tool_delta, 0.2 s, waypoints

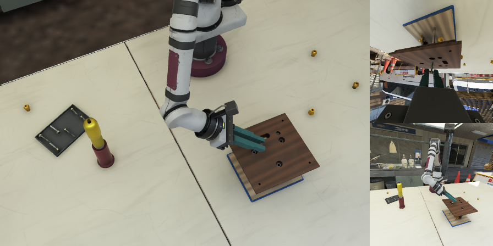R 182 861 427, 84 55 -4, 5 0 100, 11. Camera 1005, 0 87 49, 100 0 0

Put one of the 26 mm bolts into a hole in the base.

R506498505501500500490
